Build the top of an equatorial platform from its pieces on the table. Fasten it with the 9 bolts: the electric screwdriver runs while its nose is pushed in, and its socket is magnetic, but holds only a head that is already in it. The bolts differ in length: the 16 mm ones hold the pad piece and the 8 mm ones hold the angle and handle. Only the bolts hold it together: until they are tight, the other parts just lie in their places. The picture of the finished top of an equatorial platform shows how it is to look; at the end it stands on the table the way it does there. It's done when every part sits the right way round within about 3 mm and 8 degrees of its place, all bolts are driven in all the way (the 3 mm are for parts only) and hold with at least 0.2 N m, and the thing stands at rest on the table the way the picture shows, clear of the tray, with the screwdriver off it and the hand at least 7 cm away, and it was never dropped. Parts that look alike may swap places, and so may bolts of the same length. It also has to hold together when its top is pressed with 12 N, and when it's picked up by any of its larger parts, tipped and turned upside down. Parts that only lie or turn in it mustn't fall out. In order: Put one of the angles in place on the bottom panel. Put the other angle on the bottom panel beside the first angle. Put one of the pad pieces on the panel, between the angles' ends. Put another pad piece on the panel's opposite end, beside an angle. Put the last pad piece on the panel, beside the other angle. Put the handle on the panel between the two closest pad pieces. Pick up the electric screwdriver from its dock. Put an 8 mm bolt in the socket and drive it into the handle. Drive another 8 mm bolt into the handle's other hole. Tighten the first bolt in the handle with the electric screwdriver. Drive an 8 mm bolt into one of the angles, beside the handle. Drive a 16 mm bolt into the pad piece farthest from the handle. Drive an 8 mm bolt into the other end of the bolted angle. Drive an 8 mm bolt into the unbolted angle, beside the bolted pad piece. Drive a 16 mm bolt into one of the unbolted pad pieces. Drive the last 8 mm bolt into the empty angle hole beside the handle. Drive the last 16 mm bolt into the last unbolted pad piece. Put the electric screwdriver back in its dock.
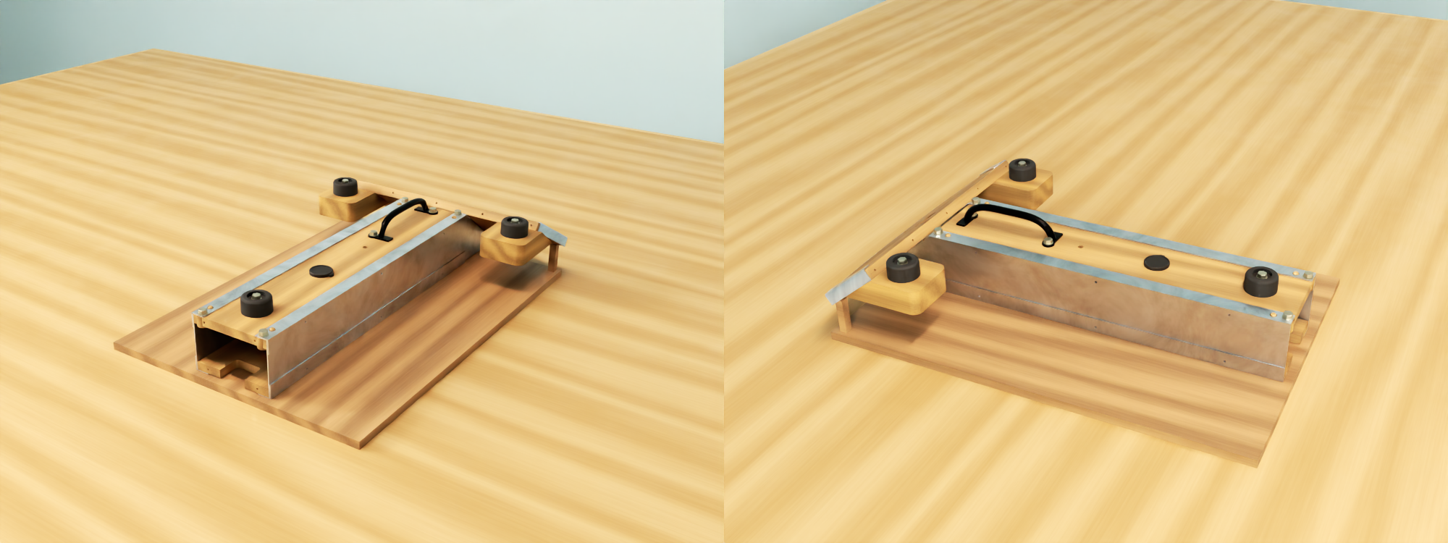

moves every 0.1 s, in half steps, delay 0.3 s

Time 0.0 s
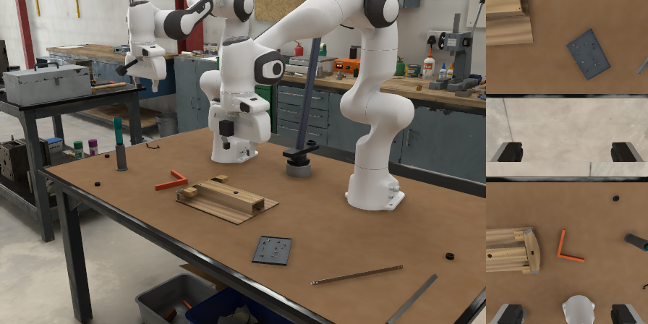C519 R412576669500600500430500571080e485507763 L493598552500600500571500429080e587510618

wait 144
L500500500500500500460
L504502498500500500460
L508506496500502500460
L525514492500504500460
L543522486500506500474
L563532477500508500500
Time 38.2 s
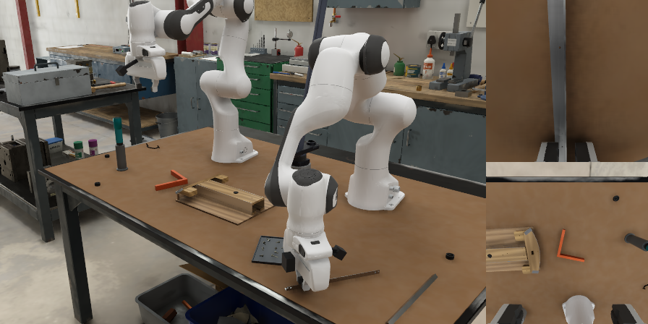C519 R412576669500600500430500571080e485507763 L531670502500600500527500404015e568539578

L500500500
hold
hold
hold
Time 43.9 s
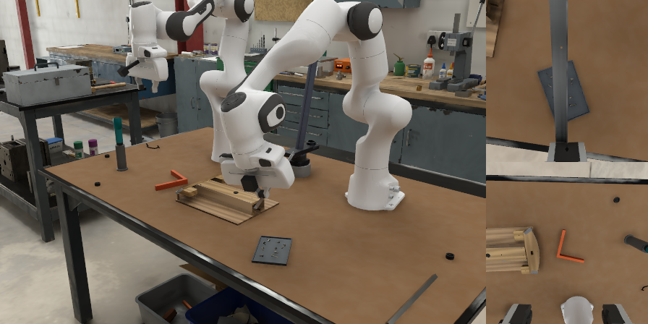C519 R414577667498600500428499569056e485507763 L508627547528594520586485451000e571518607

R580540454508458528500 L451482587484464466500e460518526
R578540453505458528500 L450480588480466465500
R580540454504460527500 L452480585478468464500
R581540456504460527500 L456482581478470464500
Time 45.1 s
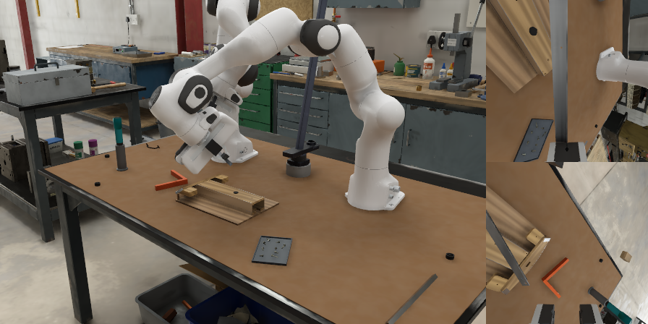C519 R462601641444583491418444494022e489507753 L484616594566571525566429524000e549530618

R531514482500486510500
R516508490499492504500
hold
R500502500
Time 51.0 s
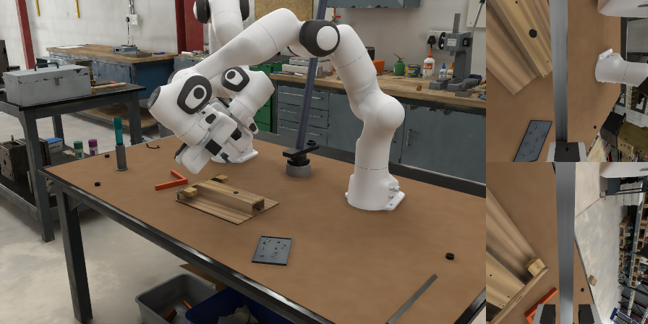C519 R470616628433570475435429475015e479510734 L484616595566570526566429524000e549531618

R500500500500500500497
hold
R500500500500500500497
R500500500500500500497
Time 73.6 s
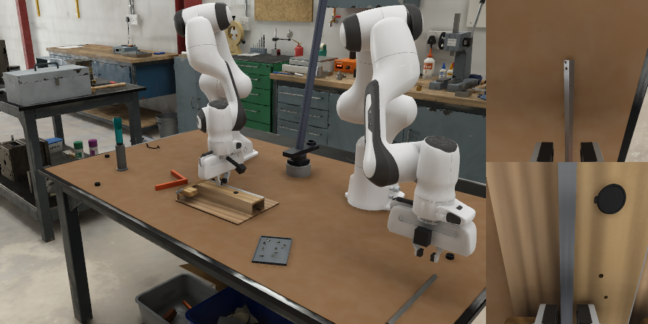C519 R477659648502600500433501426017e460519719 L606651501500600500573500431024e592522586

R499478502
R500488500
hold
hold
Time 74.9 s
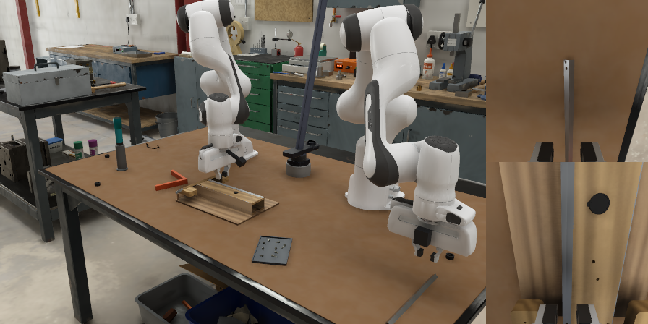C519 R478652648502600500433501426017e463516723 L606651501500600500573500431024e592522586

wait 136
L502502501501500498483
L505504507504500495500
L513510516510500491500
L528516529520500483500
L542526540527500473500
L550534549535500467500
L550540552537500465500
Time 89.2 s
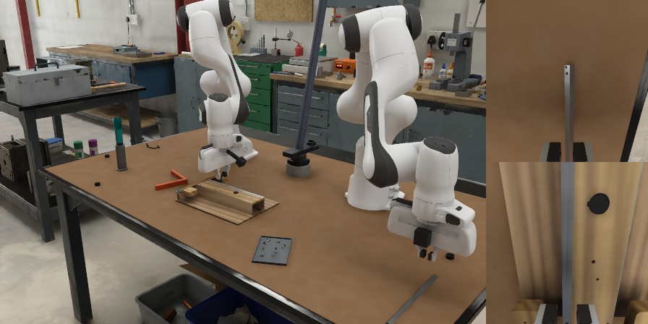C519 R478652648502600500433501426017e463516723 L608652503505600505573500431004e590523585

L542542540529500472500
L529540527518500481500
L514534514510500491500
L505524507
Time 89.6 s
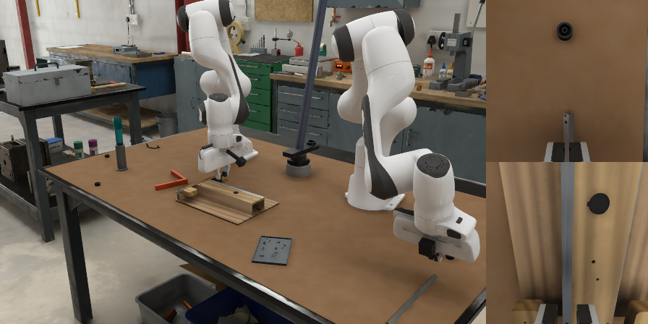C519 R478652648502600500433501426017e463516723 L618660513526592528573500432004e582529579

L502514501501502498500
hold
hold
hold
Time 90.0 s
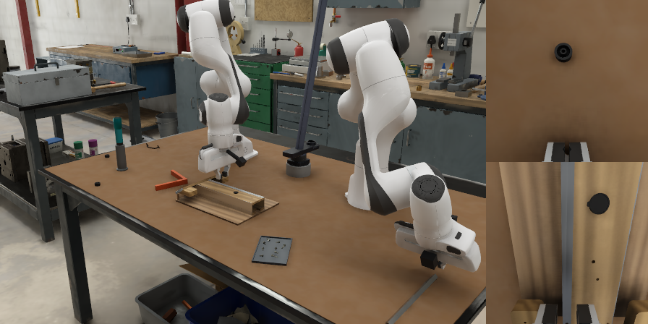C519 R478652648502600500433501426017e463516723 L621666516532588534573500432004e580533576

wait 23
L500504500
L499506502500498500500
L500510503
L500512500
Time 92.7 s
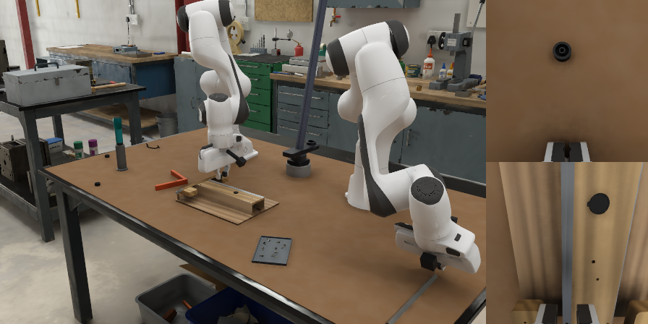C519 R478653648502600500433501426017e463516723 L621666516533588534572500431004e580534576

L501512498
L501508498
L498502496
L494500492
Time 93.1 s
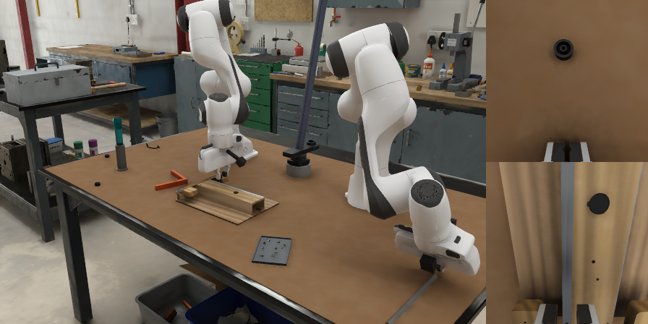C519 R478652648502600500433501426017e463516723 L621668516532588534573500432004e580535575

L490500487
L487502484500502500500
L484502479
L482500475
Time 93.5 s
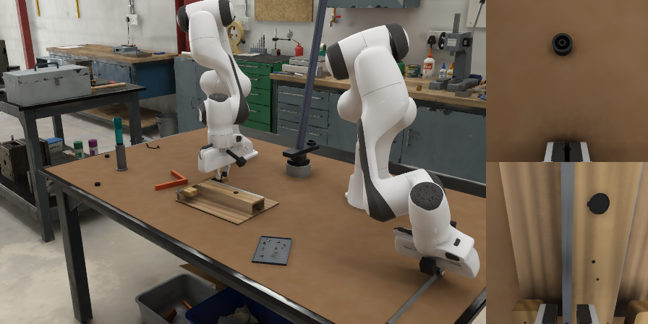C519 R478652648502600500433501426017e463516723 L620669515532588534573500432004e580536574

L482500475500502500500
L482500475
L482502475500504500500
L483500473
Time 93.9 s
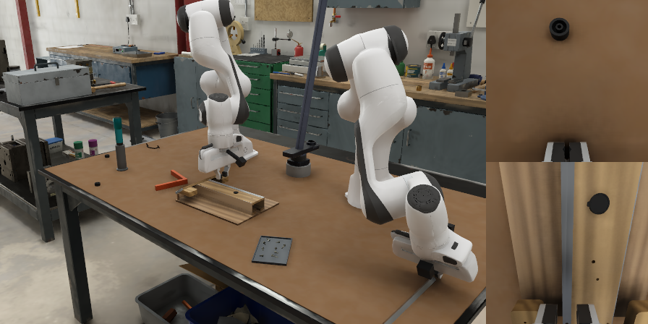C519 R478652648502600500433501426017e463516723 L617669510533588534572500431004e578538572

L479502475
L481502476498502499500
L479502475
L479502475499504502500
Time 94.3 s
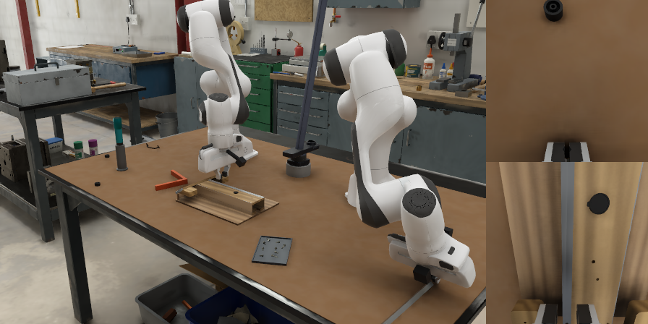C519 R478652648502600500433501426017e463516723 L613669505533588533571500429004e578540571

L482502477
L483500480
L485500487
L489500494
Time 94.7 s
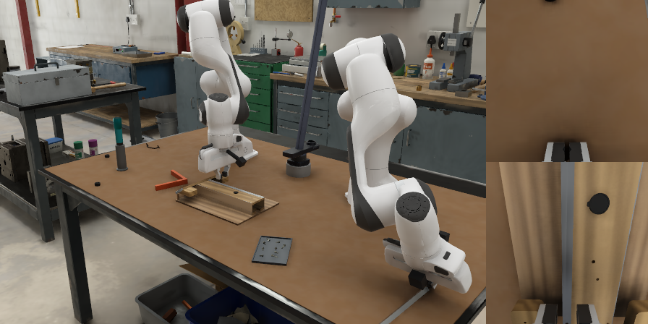C519 R478652648502600500433501426017e463516723 L609670500534588532570499428004e576543570

hold
hold
hold
hold
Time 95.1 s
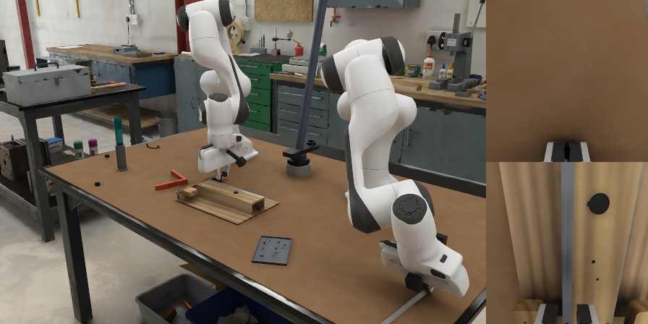C519 R478652648502600500433501426017e463516723 L606669497534589532569499428004e576544569

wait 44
L498500499500504500500
L491500495501506498500
L484498492
L478500489500500500500
L476500488500496500500
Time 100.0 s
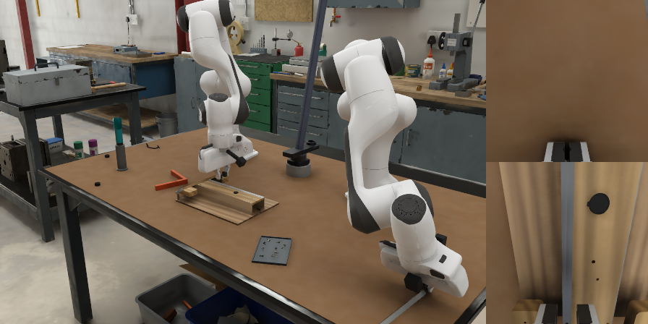C519 R478652648502600500433501426017e463516723 L606670497534589532569499427004e576544569

L472502487500494500500
L472500484500494500500
L472502484500494500500
L472502487500494500500
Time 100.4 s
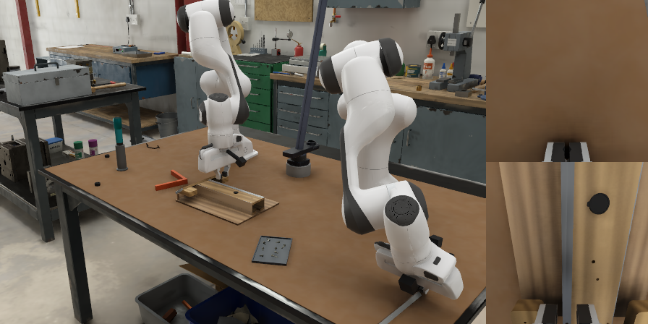C519 R478652648502600500433501426017e463516723 L601669495535588532569499427004e574546569

L472500490500492500500
L469498487500490500500
L469500490500490500500
L471500491500492500500e488512498
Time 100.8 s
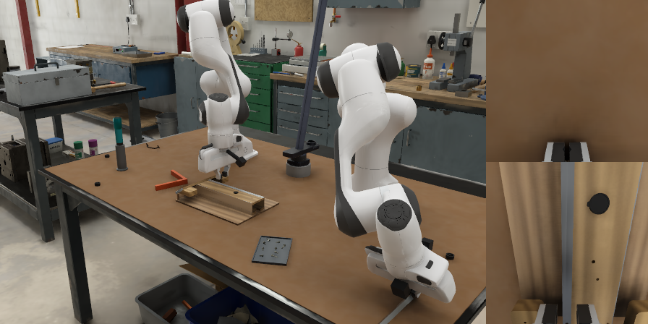C519 R478652648502600500433501426017e463516723 L596670492534588533572499430004e573548568

L478498492499494502500
L485500496500496500500
L495500496
L496502499
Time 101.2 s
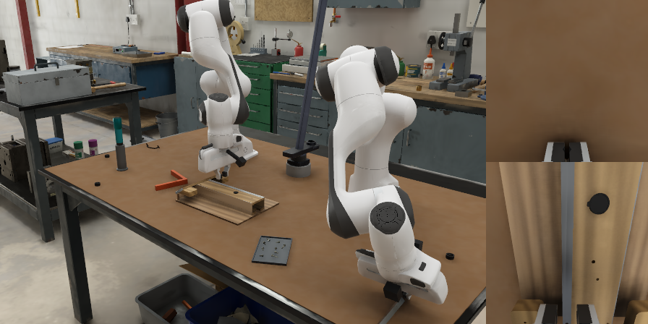C519 R478652648502600500433501426017e463516723 L589669490531588536577499436004e571551567

hold
hold
hold
hold
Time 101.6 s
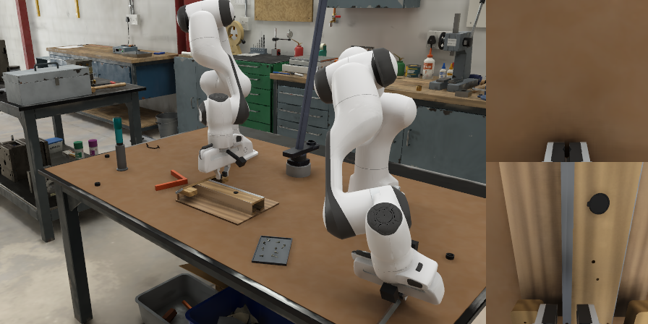C519 R478652648502600500433501426017e463516723 L588669489531588536577499437004e571551567

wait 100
L500498500
L500492500
L502484501
L503476500502502501500
L500470497500508503500
L493466489502520504517
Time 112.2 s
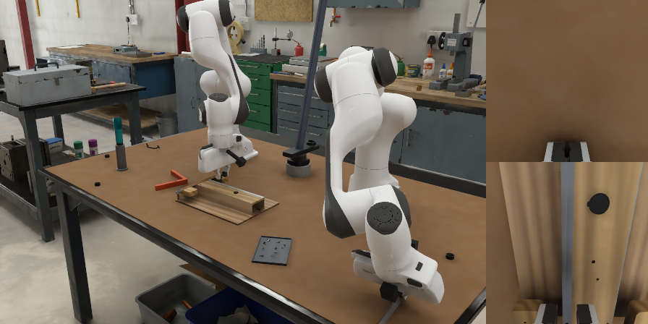C519 R478653648502600500433501426017e463516723 L588668489531588536577499437004e571551567

L483472480503536505500
L475480474506550508500
L469490469507560511500
L468496463509566510500
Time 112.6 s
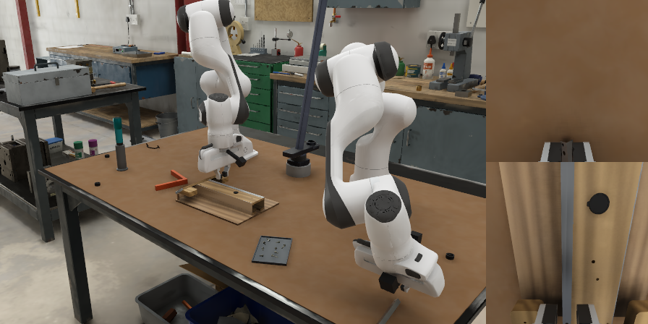C519 R478653648502600500433501426017e463516723 L587662488532589534570502429016e572547569

L465502461511570509500
L465502461511570509500
L465502461512570507500
L465500461515570504500
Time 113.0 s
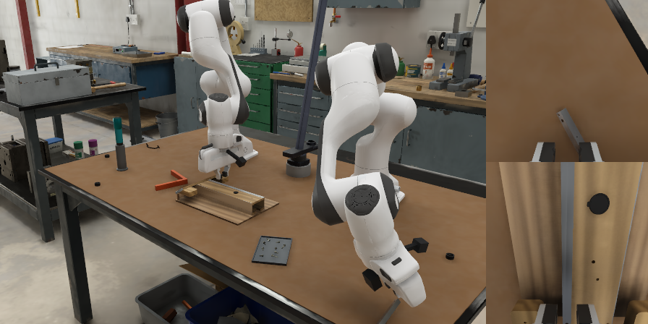C519 R478652648502600500433501426017e463516723 L579660480539589521525512404021e572548568

L464502462516570503500
L467502462514570502500e492520494
L465500461516570500500
L462500461515570497500
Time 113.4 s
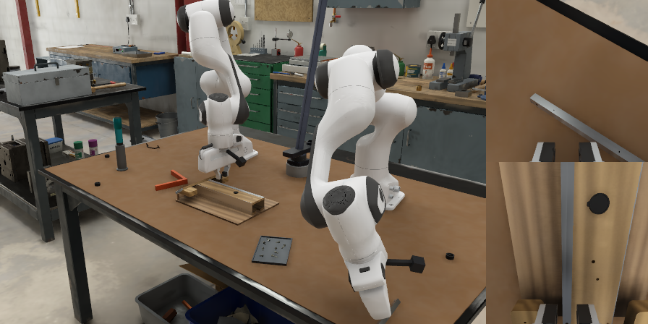C519 R478652648502600500433501426017e463516723 L571661472544589510473523407021e572551566

L465500461515568494500
L465500461515568492500
L464502459516568490500
L465500458516568490500
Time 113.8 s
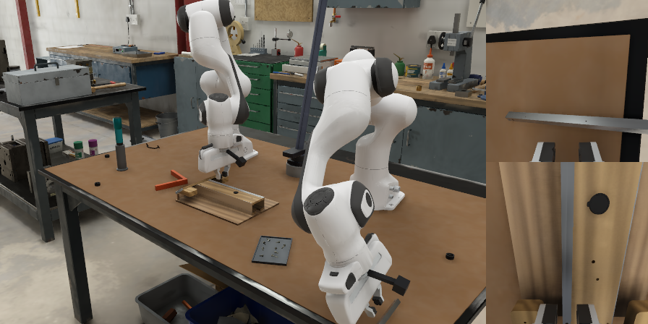C519 R478652648502600500433501426017e463516723 L565660464546589498435533431021e571554565

L462500461517568488500
L464500462520568485500
L464500462520566483500
L465502463517564480500
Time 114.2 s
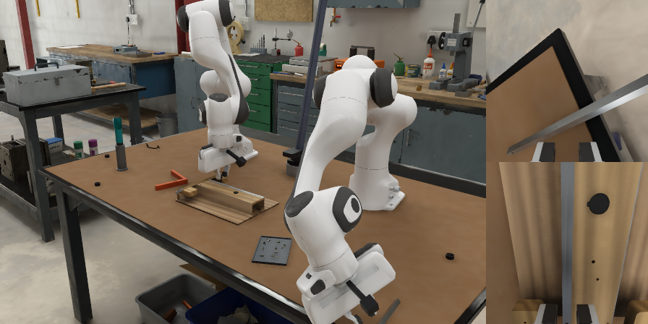C519 R478652648502600500433501426017e463516723 L557661456549586485414545477021e570560563

L465504463511560481500
L470510467510554482500
L479516478506542487500
L486520486502528491500
